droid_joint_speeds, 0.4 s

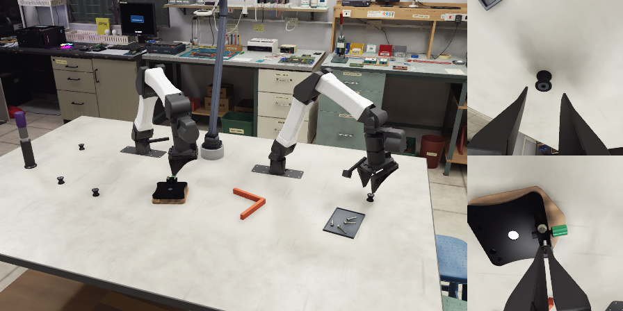R joints 51 30 76 72 86 -58, 323 -17 74, -5 6 -100, -95 -32 2, 7. L joints -69 21 94 59 106 62, 183 649 54, -21 20 -96, -73 -68 2, 44. Camera 1578 656 777, -86 -30 -41, -33 94 -1

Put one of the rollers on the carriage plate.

[0.00, 0.02, 0.00, 0.00, -0.01, -0.08, 1.00, 0.00, 0.00, 0.00, 0.00, 0.00, 0.00, 0.41]
